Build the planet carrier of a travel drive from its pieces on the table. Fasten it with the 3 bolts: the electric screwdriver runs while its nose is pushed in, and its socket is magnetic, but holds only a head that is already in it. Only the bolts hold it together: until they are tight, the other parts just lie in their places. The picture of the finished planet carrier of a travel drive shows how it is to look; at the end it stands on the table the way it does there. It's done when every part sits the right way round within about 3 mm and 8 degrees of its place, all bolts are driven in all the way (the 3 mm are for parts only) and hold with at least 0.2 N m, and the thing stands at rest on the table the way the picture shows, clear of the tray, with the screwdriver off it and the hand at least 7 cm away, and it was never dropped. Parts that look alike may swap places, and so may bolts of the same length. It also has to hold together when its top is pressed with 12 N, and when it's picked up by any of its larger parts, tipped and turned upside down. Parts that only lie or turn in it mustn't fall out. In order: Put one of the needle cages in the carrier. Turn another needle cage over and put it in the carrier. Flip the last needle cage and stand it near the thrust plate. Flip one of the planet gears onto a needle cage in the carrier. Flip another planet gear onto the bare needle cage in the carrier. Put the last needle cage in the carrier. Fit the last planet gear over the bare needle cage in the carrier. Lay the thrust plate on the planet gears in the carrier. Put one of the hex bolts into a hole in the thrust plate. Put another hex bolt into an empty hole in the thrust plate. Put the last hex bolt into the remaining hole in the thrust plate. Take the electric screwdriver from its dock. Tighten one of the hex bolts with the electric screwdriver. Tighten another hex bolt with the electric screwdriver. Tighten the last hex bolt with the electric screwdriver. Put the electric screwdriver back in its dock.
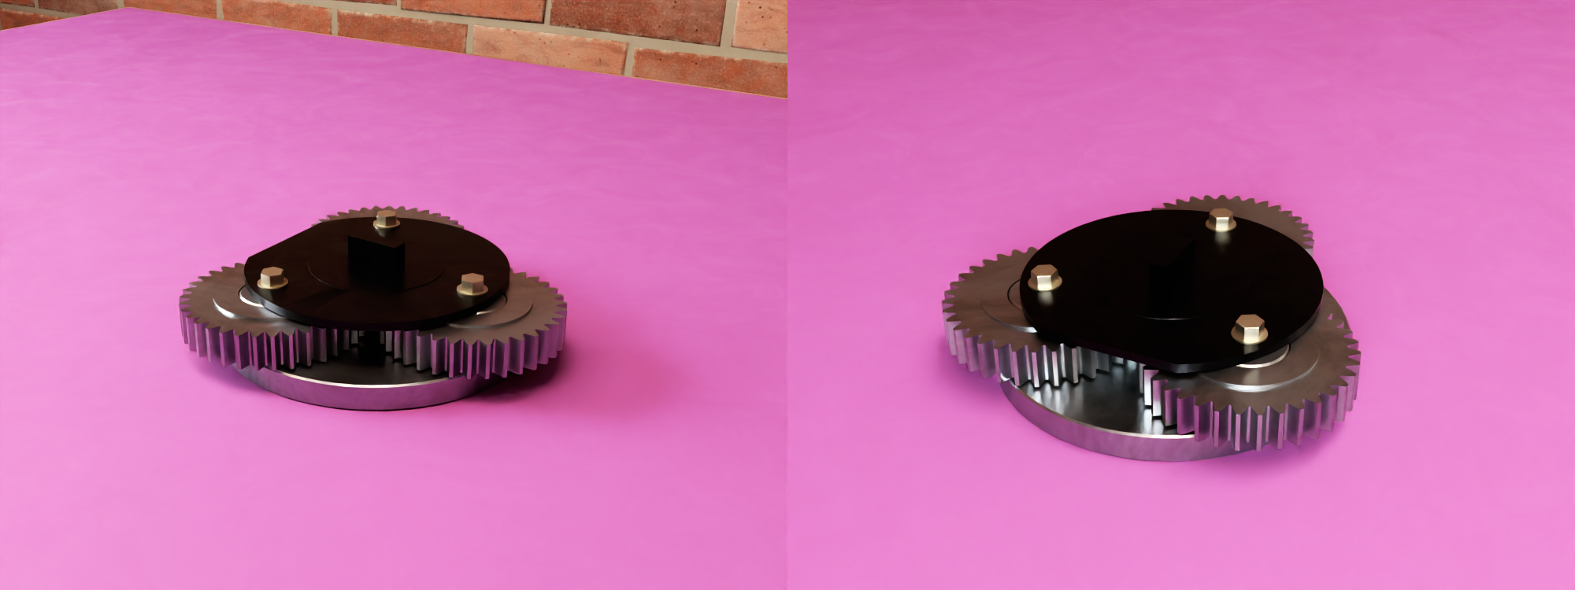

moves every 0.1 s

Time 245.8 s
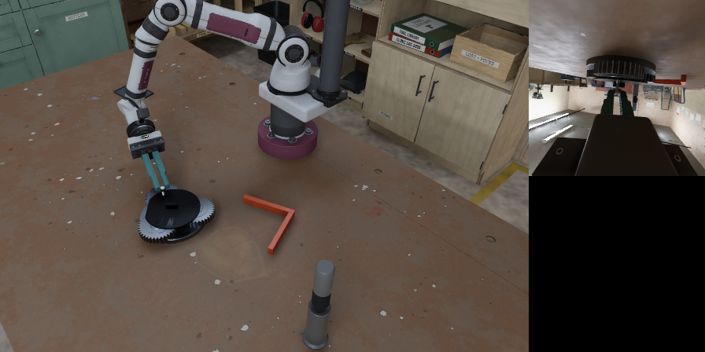C540 R442676444540533415590501543010

R499501502491500495500
R499500502
R499500501498500499500
hold
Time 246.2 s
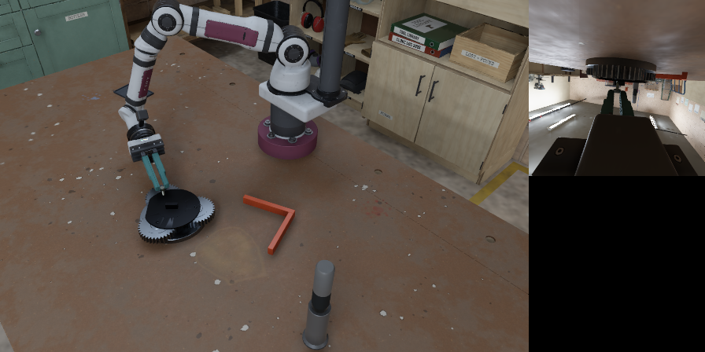C540 R442677445541524412590501543010

hold
hold
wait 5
R500501500
R500503500
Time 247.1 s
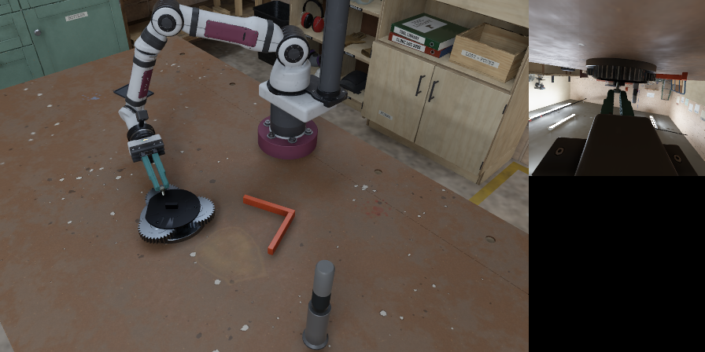C540 R441677445541524412590501543010

R500504500
R500504500
R500504500
hold
